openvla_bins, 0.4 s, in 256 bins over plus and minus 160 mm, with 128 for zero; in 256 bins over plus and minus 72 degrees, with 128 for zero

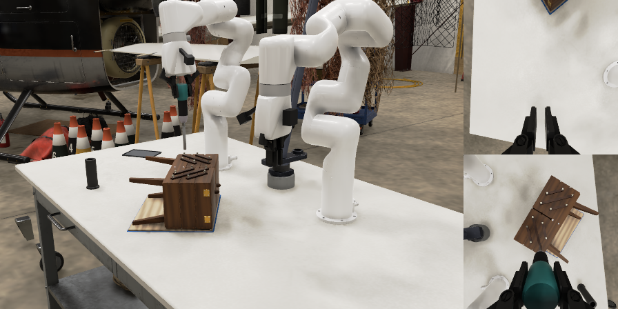R -161 -208 1681, 13 99 6, -88 15 -45, 37. L 104 1 1279, 1 96 27, 62 -22 75, 12. Camera 635, -2 -96 -27

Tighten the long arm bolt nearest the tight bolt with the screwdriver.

129 128 130 128 128 128 77 128 128 128 128 128 128 35
